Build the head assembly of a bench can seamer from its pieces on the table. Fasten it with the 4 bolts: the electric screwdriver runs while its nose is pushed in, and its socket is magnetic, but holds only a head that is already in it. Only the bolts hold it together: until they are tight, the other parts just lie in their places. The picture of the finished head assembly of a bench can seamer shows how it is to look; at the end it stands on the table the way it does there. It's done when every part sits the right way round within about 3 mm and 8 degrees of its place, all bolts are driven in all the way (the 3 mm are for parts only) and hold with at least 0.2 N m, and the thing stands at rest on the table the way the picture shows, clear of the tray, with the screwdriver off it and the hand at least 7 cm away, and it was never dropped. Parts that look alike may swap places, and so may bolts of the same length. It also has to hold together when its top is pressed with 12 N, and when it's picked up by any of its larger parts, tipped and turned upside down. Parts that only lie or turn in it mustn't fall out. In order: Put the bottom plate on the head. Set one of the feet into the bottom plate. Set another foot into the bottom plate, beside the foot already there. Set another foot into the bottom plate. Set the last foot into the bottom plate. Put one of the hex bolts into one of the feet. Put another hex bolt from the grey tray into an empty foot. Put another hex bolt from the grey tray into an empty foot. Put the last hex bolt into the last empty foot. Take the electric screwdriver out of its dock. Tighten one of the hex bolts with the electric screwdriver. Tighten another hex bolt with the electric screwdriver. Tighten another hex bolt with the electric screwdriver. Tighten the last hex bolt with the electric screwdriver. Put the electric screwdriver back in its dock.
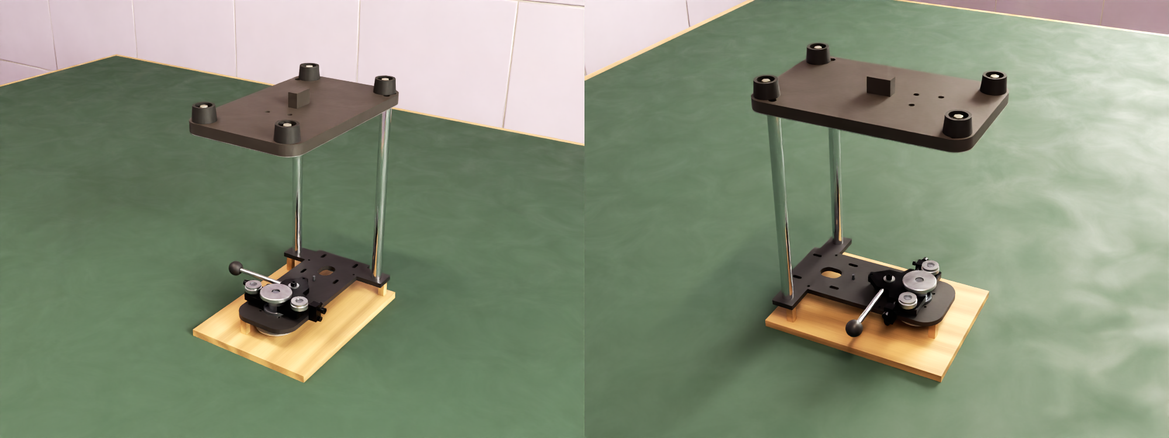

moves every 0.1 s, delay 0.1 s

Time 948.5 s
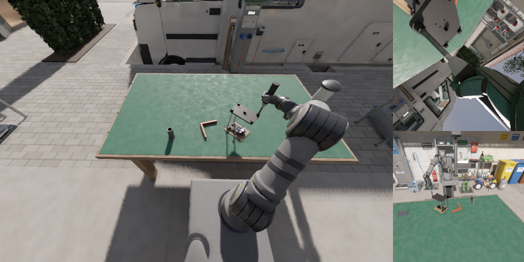C555 R597616398530513595405515528000t530552587i516528562m505528561e567560296 E501555

hold
hold
hold
hold
hold
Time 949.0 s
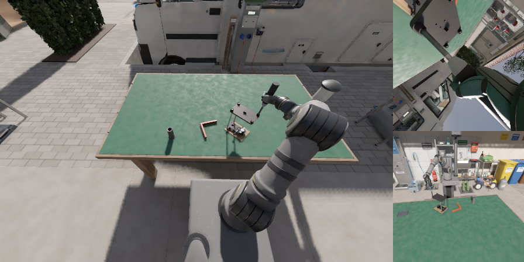C555 R597617398530513595405515528000t530552587i516528562m505528561e567561296 E501555

hold
R500504500
hold
hold
hold
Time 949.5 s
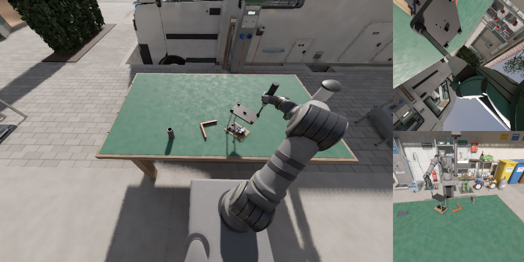C555 R597617398530513595405515528000t530552587i516528562m505528561e567561296 E501555

hold
hold
R500504500
hold
hold
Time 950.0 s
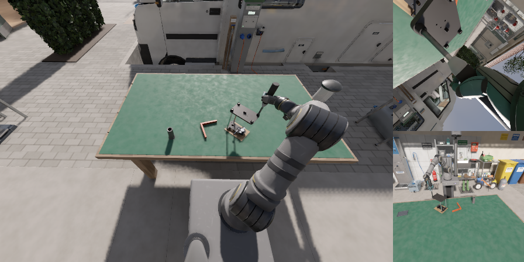C555 R597617398530513595405515528000t530552587i516528562m505528561e567561296 E501555

hold
R500504500
hold
hold
hold
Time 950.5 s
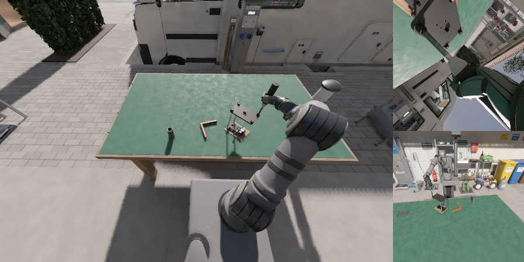C555 R597617398530513595405514528000t530552587i516528562m505528561e567561297 E501555

R500504500
R500504500
hold
hold
hold
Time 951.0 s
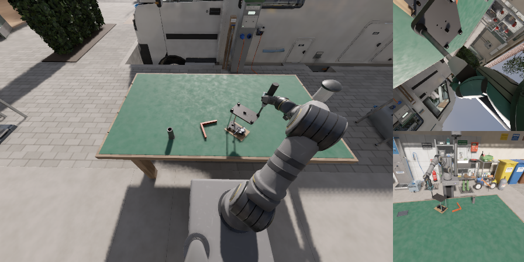C555 R597617398529513595405515527000t530552587i516528562m505528561e568561297 E501555

hold
hold
hold
hold
hold
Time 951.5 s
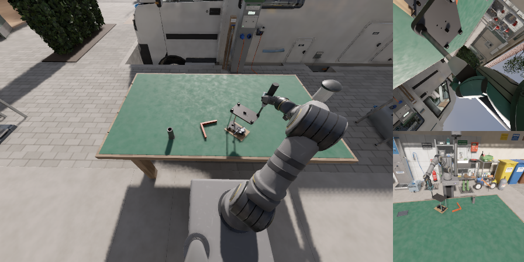C555 R597617398530513595405514528000t530552587i516528562m505528561e567561297 E501555

Re486502514
hold
hold
hold
hold
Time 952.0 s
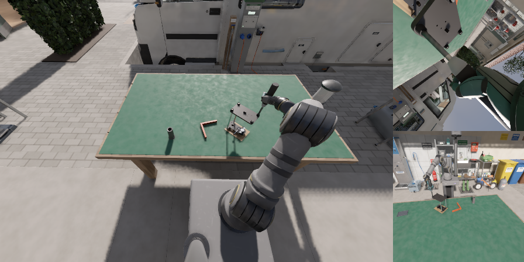C555 R597618398530513595405514528000t530552587i516528562m505528561e564561299 E501555

R500502500
R500500500
R500497500
R500493500
R500490501
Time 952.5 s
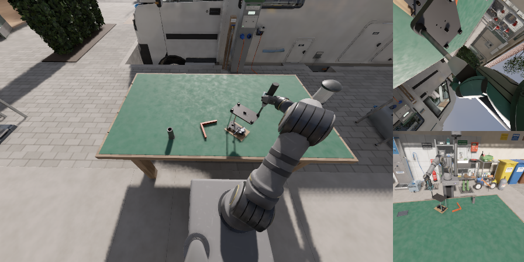C555 R597617398530513595405515528000t530552587i516528562m505528561e563561299 E501555

R500487501
R500482502
R500484501
R501488502
hold
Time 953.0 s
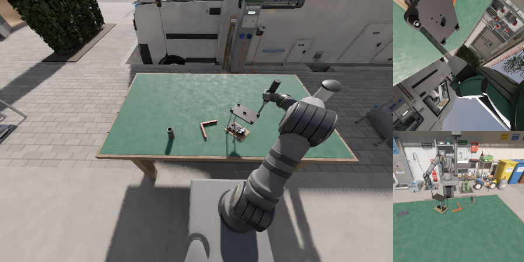C555 R597612398530512595405514528000t530552587i516528562m505528561e562559298 E501555

hold
R500498500
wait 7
Rm500510485
hold
hold
hold
hold
hold
Ri501510482
hold
hold
hold
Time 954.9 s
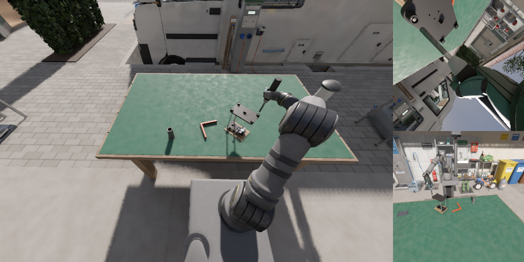C555 R597611399530512595405514528000t530552587i516528562m505528561e562559298 E501555

hold
hold
hold
hold
hold
hold
hold
hold
hold
hold
Ri502510482
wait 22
R498499498i501510482
R495498495
R490497490
R485496485499500501500
R480497480
R478497477m500510486
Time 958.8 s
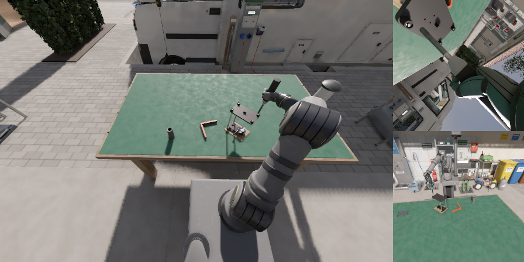C555 R594610395530513595405514528000t530552587i516529562m505528561e561557296 E501555

R477498476
R479498477498500500500
R483499482
R488500488
R493501493
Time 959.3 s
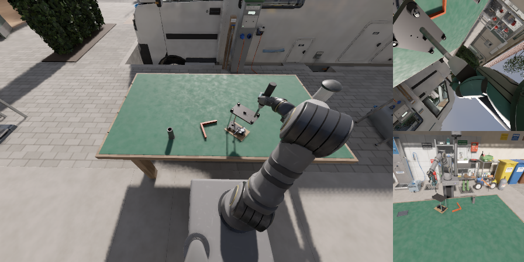C555 R586610387530514594405514529000t530552587i516529562m505528561e556551288 E501555

Ri502510482
hold
hold
hold
hold
hold
hold
Rm500510485
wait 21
Ri501510482
hold
hold
hold
hold
hold
hold
hold
hold
Ri502510482
hold
hold
hold
hold
hold
hold
hold
hold
hold
Rm501510485
hold
hold
R501501499
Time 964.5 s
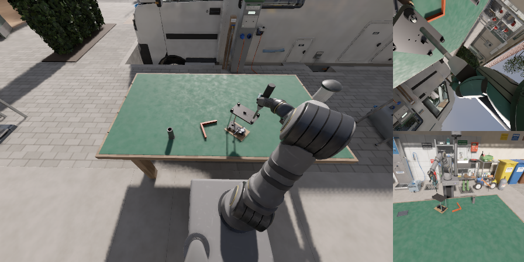C555 R585610386530514594405514528000t530552587i516529562m505528561e555551287 E501555

R501502498
R501504497
R501505498
R501506498
R501506498m500510485
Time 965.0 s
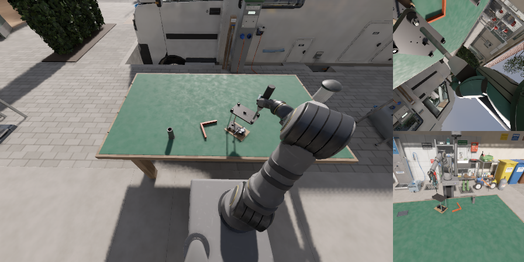C555 R585612385530514594405514528000t530552587i516529562m505528561e555551287 E501555

hold
R501502499
hold
R500500500
hold
Rm499510485
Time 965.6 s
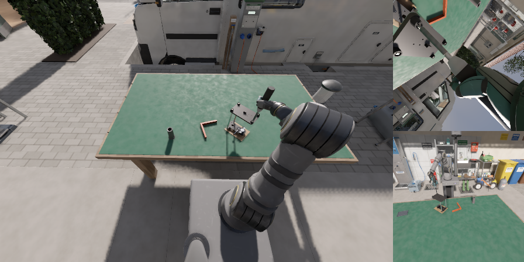C555 R586613385530514594405514528000t530552587i516528562m505528561e555551288 E501555

hold
Ri501510482
hold
hold
hold
hold
Rm501509485
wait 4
Ri502510482
hold
R500500500
hold
R500501500
R500502500
hold
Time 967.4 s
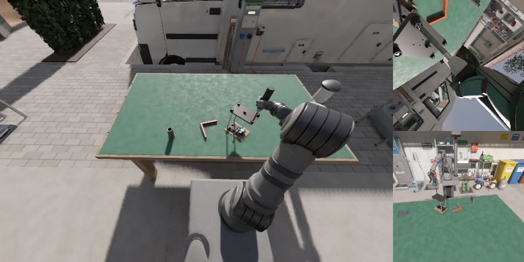C555 R586613385530514594405514528000t530552587i516528562m505527561e555551288 E501555

R500502500
hold
R500502500
hold
R500502500
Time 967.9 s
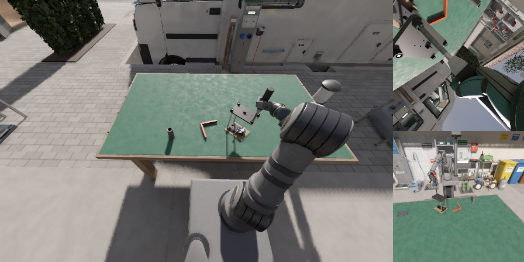C555 R586614385530514594405514528000t530552587i516528562m505527561e556551288 E501555

Rm500510485
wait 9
R500502500
hold
R500503500
hold
R500503500
hold
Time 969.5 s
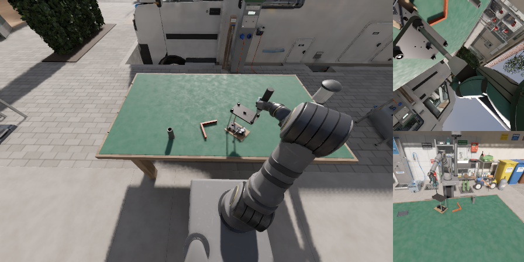C555 R586615385530514594405514528000t530552587i516528562m505527561e556552289 E501555

R500503500
R501503501t498511493
hold
hold
R501503500
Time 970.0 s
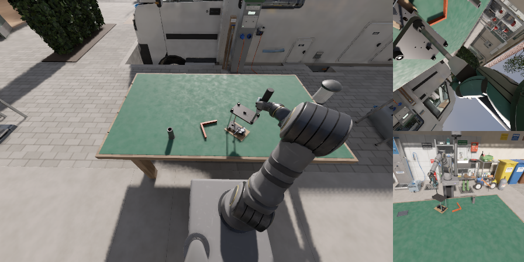C555 R586615385530515594405514528000t530553587i516528562m505527561e556552289 E501555

hold
hold
hold
R500503500
hold
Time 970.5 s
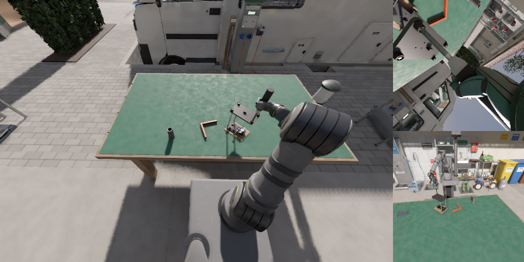C555 R586616385530515594405514528000t530553587i516528562m505527561e556552289 E501555

R500503500
R500503501
hold
R500503501
hold
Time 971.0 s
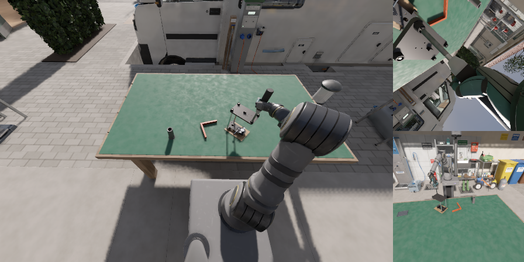C555 R585616385530515594405514528000t530553587i516528562m505527561e556552289 E501555

R500503500
R500503500
hold
R500503500m500510486
hold
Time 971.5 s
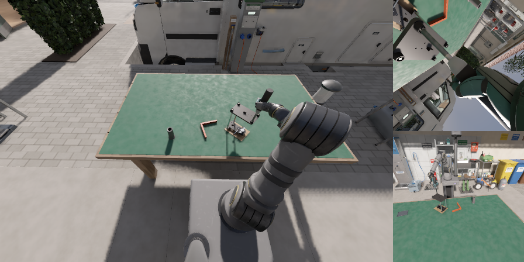C555 R585616385530515594405514528000t530553587i516528562m505527561e556552290 E501555

R500504500
hold
hold
hold
hold
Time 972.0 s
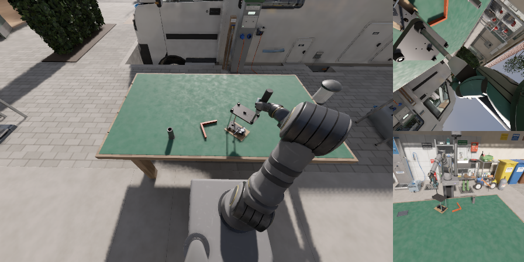C555 R585616385530515594405514528000t530553587i516528562m504527561e556552290 E501555

hold
hold
R500503501
R500504501
hold
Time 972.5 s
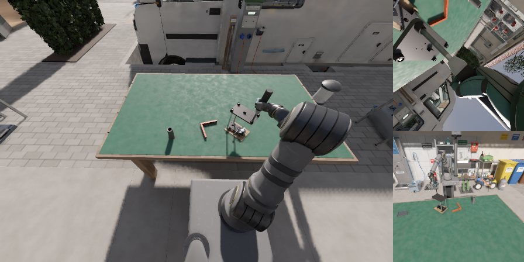C555 R585617385530515594405514528000t530553587i516528562m504527561e556552290 E501555

R501503500
hold
R501503500
hold
hold
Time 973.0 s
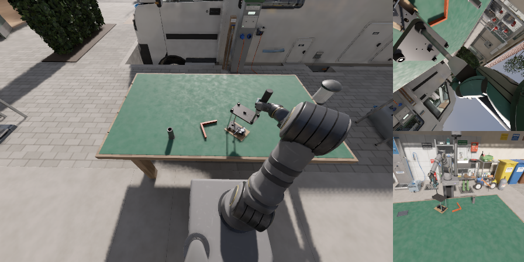C555 R585617385530515594405514528000t530553587i516528562m504527561e556552290 E501555

R500503500
hold
R500504500m501510486
hold
hold
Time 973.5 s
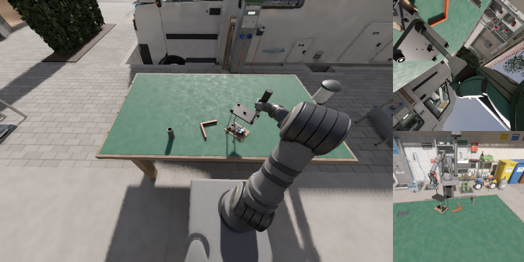C555 R585617385530515594405514528000t530553587i516528562m505527561e556552290 E501555

hold
hold
hold
hold
Rm500510486
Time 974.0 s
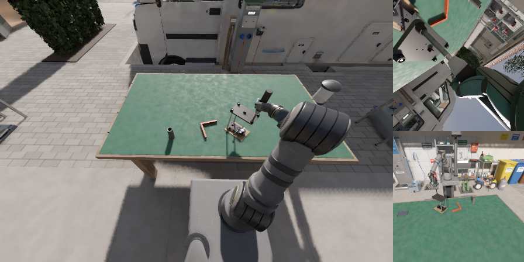C555 R585617385530515594405514528000t530553587i516528562m505527561e557552290 E501555

hold
R500504500
Ri501510482
hold
R501503500
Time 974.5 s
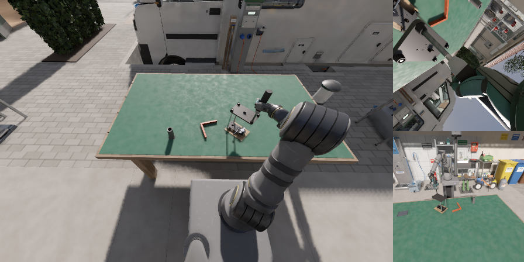C555 R585617385530515594405514528000t530553587i516529562m505528561e557552290 E501555

hold
Rt499511493i502510482
hold
hold
hold
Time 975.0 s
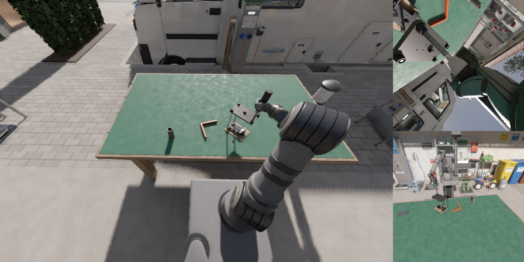C555 R585617385530515594405514528000t530553587i516529562m505528561e557553290 E501555

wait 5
R500502500t498511493
R500501500m500510485
R500499500
R500497500
R500494500
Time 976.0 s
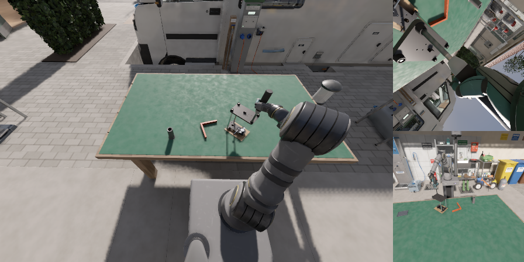C555 R585617385530515594405514528000t530553587i516529562m504528561e557552290 E501555

R501491501
R501486501
R501483501
R501485502
R501489502
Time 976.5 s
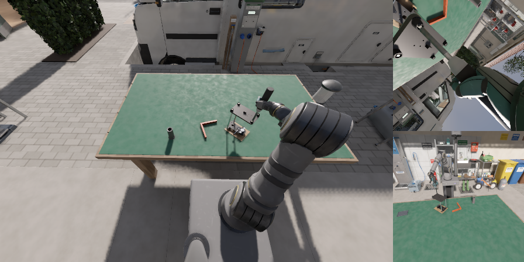C555 R585614385530514594405514528000t531553587i516529562m505528561e555551288 E501555

R501492502
hold
hold
hold
hold
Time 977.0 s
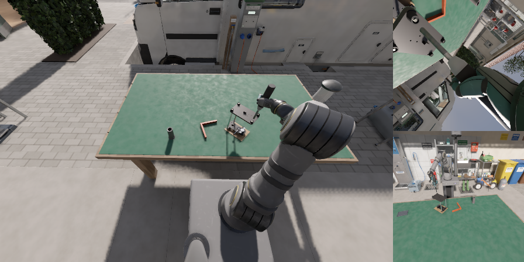C555 R585611386530514594405514528000t531553587i516529562m505528561e555551287 E501555

hold
Rt497511493
hold
hold
hold
Rt498511493
Rm501510485
hold
hold
hold
hold
hold
hold
hold
Rm500510485
hold
hold
hold
hold
Rt499511493
hold
hold
hold
Rm499509485
hold
hold
hold
hold
Rm500510485
hold
hold
Rt497511493m501510485
hold
hold
hold
hold
hold
Ri502510481
hold
hold
hold
Rm500510485
Rt498511493
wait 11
Rm499510485
hold
hold
hold
Rm500510485
hold
hold
hold
hold
Rm501510485
hold
Ri501510482
hold
hold
hold
hold
hold
hold
hold
R498499500
R496499500
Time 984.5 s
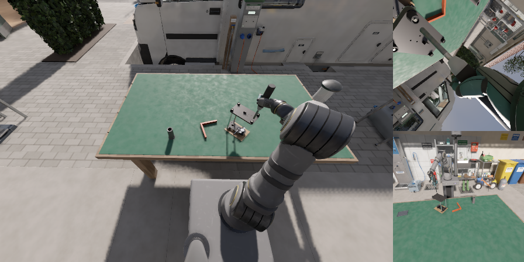C555 R585611385530514594405514528000t530553587i516529562m505528561e555551287 E501555

R489499500
R482500500500499501500m500510485
R471502501500498501500
R462504501
R450507502499497500500i502510482
